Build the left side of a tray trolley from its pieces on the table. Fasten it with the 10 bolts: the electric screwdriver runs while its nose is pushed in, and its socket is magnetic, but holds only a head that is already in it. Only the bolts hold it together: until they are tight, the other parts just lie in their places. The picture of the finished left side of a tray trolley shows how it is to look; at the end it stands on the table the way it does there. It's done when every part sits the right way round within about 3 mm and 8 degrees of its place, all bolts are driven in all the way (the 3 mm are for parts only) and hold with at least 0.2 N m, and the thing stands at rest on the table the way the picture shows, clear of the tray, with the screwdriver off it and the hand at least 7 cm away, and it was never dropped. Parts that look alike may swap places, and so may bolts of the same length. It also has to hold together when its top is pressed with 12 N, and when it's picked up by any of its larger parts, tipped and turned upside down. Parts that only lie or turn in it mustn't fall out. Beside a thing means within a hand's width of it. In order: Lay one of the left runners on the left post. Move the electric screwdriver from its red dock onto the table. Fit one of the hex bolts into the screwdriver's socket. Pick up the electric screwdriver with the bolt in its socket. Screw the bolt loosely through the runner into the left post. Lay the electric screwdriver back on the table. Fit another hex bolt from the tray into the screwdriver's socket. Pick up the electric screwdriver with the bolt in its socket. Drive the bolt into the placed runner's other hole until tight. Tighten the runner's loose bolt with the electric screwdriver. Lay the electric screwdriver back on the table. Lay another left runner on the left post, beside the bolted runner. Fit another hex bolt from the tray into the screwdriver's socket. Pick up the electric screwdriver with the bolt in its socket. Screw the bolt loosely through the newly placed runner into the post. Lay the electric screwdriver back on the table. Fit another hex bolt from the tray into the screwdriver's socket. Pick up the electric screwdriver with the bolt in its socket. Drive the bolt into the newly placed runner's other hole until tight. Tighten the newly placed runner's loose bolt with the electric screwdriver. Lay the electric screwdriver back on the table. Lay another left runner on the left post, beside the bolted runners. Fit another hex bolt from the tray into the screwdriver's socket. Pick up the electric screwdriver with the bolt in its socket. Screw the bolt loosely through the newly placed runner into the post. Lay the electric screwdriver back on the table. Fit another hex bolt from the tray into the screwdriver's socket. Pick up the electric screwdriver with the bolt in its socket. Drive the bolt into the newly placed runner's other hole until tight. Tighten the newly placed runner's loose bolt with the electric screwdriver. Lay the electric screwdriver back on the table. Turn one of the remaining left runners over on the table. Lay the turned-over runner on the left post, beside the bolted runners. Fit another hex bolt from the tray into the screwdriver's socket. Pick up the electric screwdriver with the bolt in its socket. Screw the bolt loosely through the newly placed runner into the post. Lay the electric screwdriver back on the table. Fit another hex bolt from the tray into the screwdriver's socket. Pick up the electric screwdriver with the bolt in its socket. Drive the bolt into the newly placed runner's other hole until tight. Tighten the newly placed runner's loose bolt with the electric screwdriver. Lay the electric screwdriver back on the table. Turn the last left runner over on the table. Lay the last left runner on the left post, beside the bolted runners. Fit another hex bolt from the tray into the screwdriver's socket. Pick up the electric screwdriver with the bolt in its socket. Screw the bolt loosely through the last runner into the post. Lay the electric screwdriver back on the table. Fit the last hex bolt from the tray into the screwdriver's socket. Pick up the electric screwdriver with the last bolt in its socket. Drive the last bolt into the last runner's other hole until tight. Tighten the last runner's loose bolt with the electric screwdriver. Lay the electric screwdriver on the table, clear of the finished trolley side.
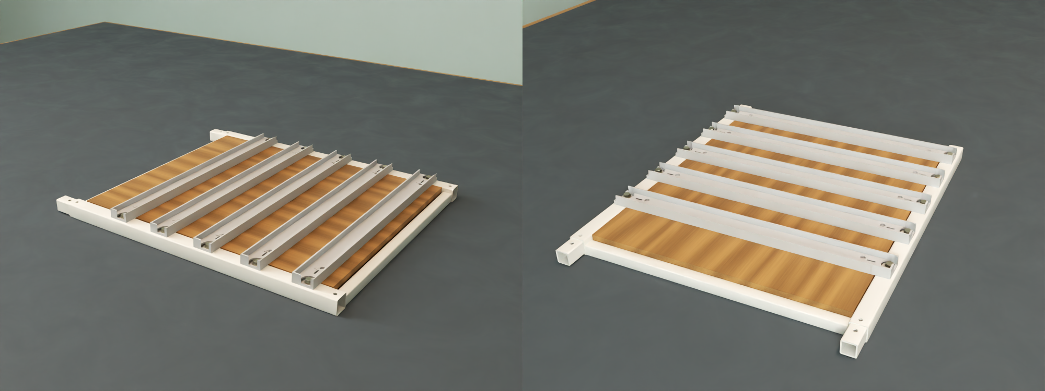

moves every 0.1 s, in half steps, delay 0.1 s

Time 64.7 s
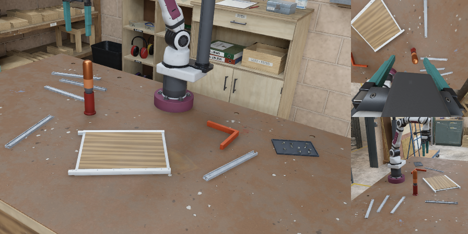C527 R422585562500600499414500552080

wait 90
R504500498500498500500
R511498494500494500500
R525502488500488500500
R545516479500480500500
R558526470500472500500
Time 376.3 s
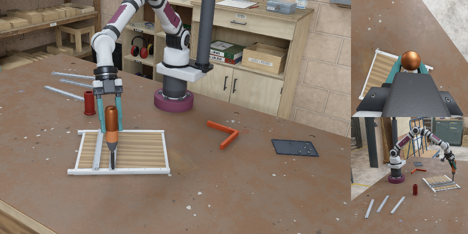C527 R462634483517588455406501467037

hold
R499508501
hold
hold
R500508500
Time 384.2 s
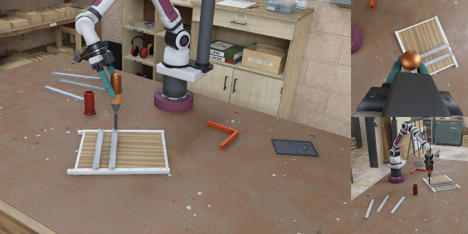C527 R457632544544588483464500407037

R500506500
R501504501
R500500503
R499500501
R499502499
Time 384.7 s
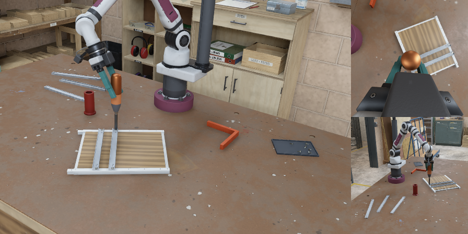C527 R457632544544588483464500407037

R500502497
R500500497
R503500497
R503500500
R503500503
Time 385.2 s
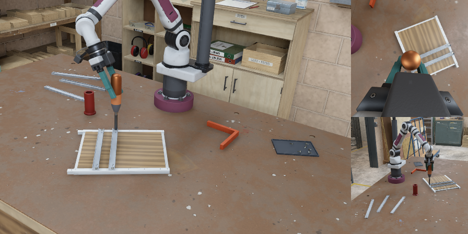C527 R458632544543589483464500407037

hold
R500500503
R497500503
R496498502
hold
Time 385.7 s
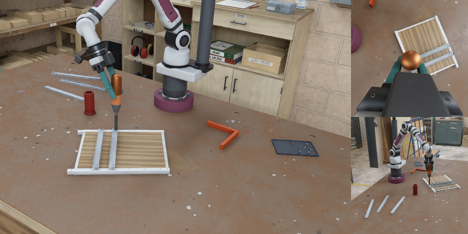C527 R457633544544588483464499407037

R496500499
R497500497
R498502496
R501502496
R503500497
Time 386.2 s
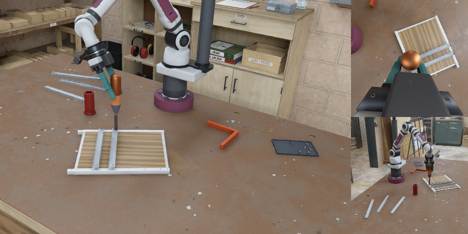C527 R457633543544588484464501407037

R504500498
R504500501
R503500503
R502500504
hold
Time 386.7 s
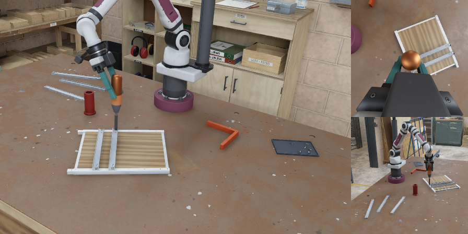C527 R458633544543589483464499407037

R499500501
hold
R499500501
hold
hold
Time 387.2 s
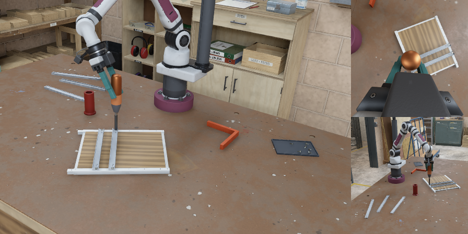C527 R458633544544588482464499407037

hold
hold
hold
hold
hold
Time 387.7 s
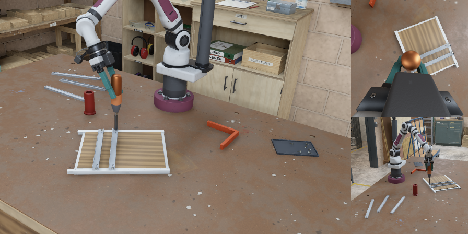C527 R458633544544588482464499407037

R501502499
R503504497
R501506499
R501506499
hold
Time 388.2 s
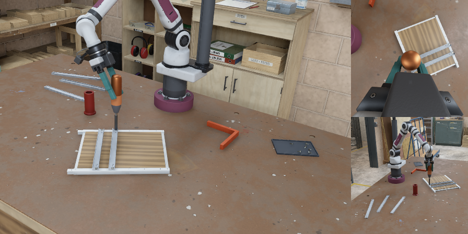C527 R458633544544588483464500407037

hold
hold
R501506499
hold
hold
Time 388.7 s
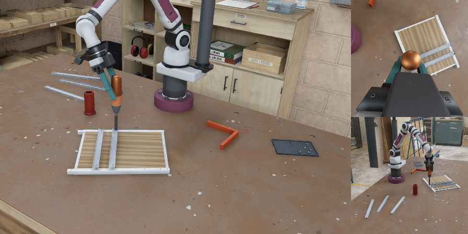C527 R458633543544588483464500407037

R503506500
hold
hold
R501506499
hold
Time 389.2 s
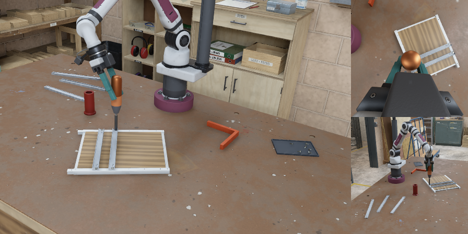C527 R458634544543589483464500407037

hold
hold
R501506499
hold
hold
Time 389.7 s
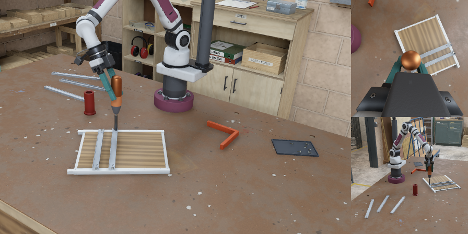C527 R458634543544589483464500407037

R503506500
hold
hold
R501508499
hold
hold
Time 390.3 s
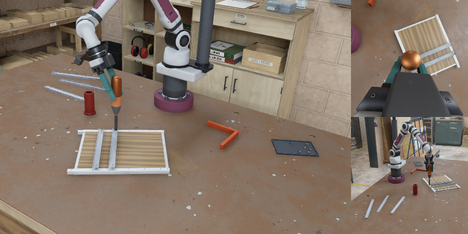C527 R458634543544588483464500407037

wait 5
R503506500
R501498501
R498492496503500497500
R491496478515500492500
R483500460528500488500
R480502454529500486500
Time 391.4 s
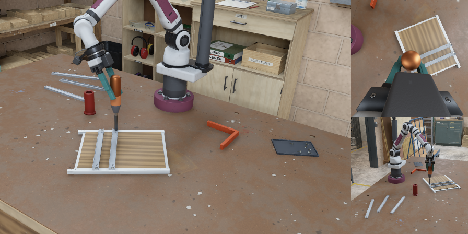C527 R456633541547588492465510407037

R480506454529502486500
R482508458529502486500
R485508464525502488500
R489502476512502492500
R495494490
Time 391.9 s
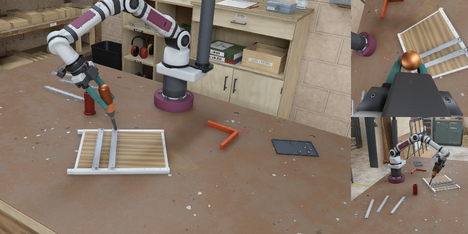C527 R452635530558580516468541414037

hold
hold
hold
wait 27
R503494500
R503484500503502500500
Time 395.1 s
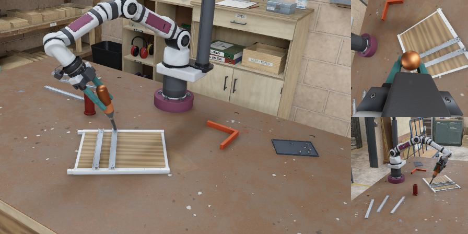C527 R452634530558580516468540414037

R514484499506506500500
R538492497508512500500
R559504501514518499500
R573512510520524499500
R578516518524526498500
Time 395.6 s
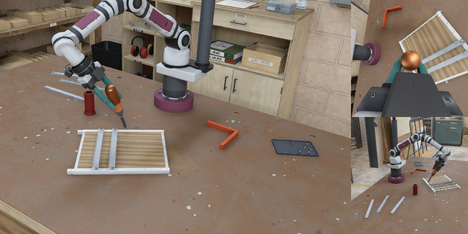C527 R463634530560578516457549424037

R577516526525528499500
R576520533525530499500
R573518536528530499500
R572518540532530497500
R572518543534532499500
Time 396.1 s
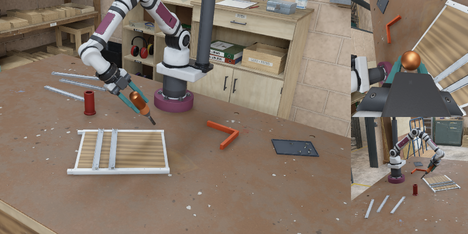C527 R484639539565574518440565453036

R572520543535534500500
R569524540540534501500
R569524529541534500500
R568526509544536500500
R565526486545536501500
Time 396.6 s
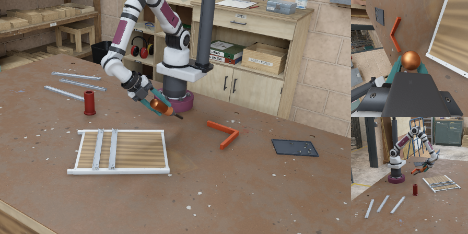C527 R503646547571567521432573499037

R558524467544534503500
R553522451543532504500
R552520442543532504500
R551518436543532504500
R550516435543530504500
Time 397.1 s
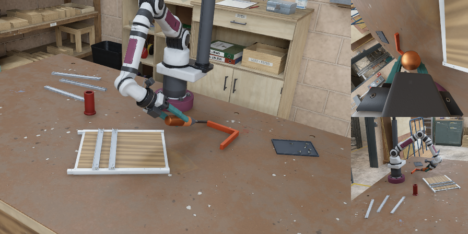C527 R518653534576560526436561547037

R551516433541528506500
R550516435538526506500
R551516436538526506500
R556514437538526506500
R560514441538524506500
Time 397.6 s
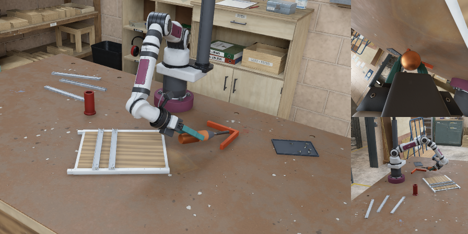C527 R532657517578554530448533579037

R560516447536522506500
R559518454533520506500
R557520463530518506500
R549524471526516505500
R533528482517512502500
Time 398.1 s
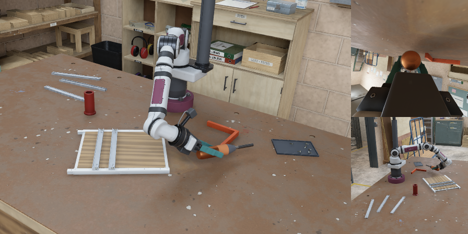C527 R547663506580550533460504592037

R518528492508506500500
R507522498
R501514501
R500506500
hold
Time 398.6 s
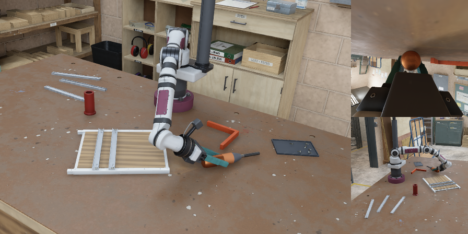C527 R549668505581549532463501593037

hold
R500500500500500500518
hold
hold
hold
hold
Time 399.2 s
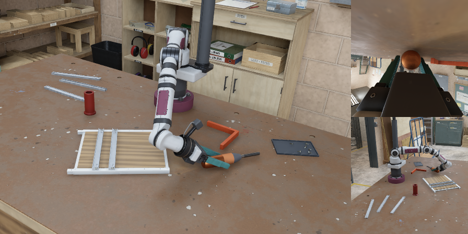C527 R549668505581549532463501593055

hold
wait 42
R500492500
R500482500
R499462501
R495446506499502501500
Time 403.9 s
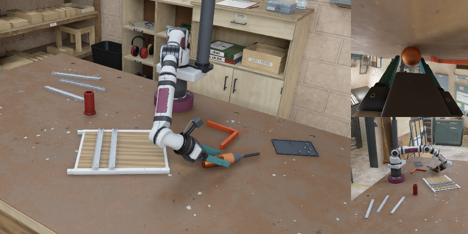C527 R549664505581549532463501593055

R485446516497504503500
R471456528496506504500
R462468538496506507500
R456478544496506507500
R452484551495508509500
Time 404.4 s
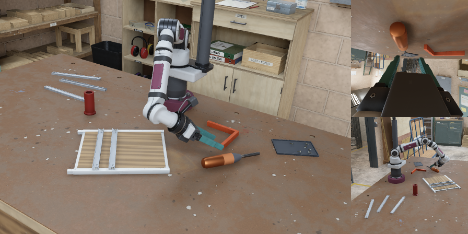C527 R541653513580554524469503595055

R448490556495508509500
R444494557493508510500
R441498560493510513500
R439500563493510513500
R434500565495510514490
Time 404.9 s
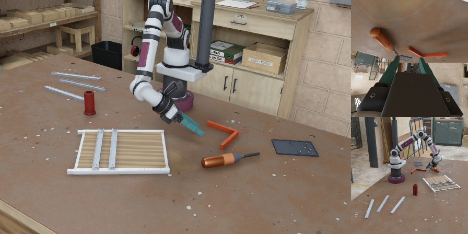C527 R526652528577563511479508597055

R433502566493512516500
R432504570495512517500
R430504572495512517500
R429504570496512519500
R429506570498514520500
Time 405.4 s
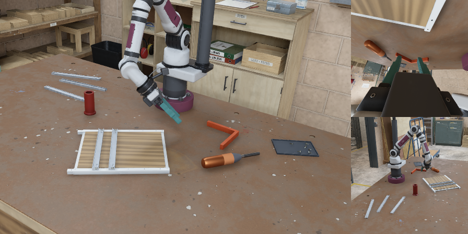C527 R508652547567574497491512599045

R428506572498514520500
R428504572498512520500
R429504570499512521500
R429506570502512521500
R430506569504512520500
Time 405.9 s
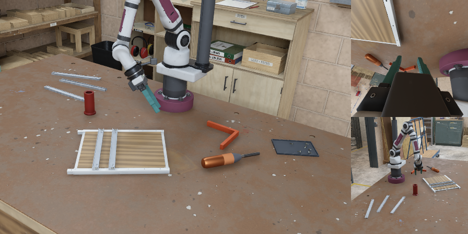C527 R489653565553584486502515599045

R429504570504512520500
R429504570504510520500
R428504572505510518500
R429504573506512520500
R428504575506512520500
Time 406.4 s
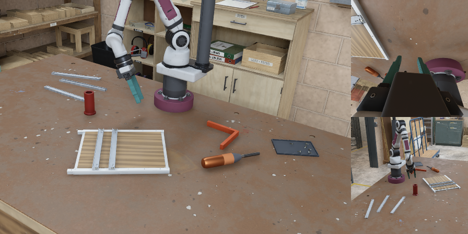C527 R470654584537591482512515598045

R428502575508510518500
R423502576511510518500
R423502576511512518500
R421500579511512518500
R419500581512510517500
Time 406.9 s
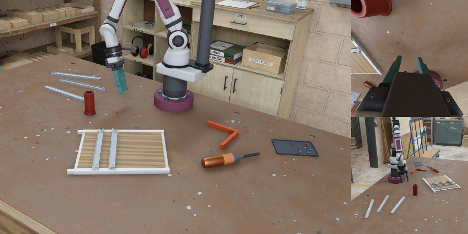C527 R450654604520596483520512597045

R421502582512510514500
R421502582512510514500
R422502581512510514500
R424500582512510514500
R424502582513508512500
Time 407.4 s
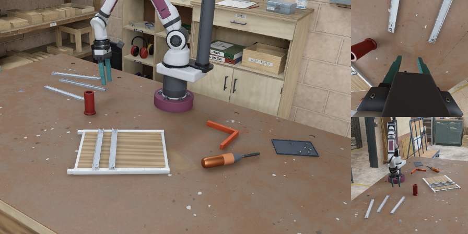C527 R430654626508599490528507596045

R425502581512508511500
R428504578510508510500
R432504573510506510500
R443506561510504507500
R456508547509504505500
